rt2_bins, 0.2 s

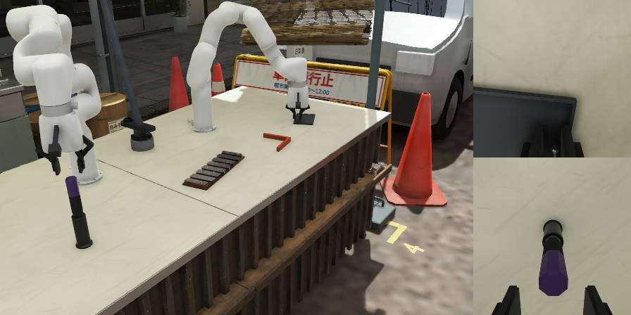R 435 -587 257, 0 0 -100, -68 -73 0, 54. L 384 663 33, -1 0 -100, -84 -54 0, 15. Camera 1492 -1143 757, -58 70 -41, 78 63 -3

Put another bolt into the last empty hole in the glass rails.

0 128 128 128 128 128 128 101 131 130 128 128 128 126 226
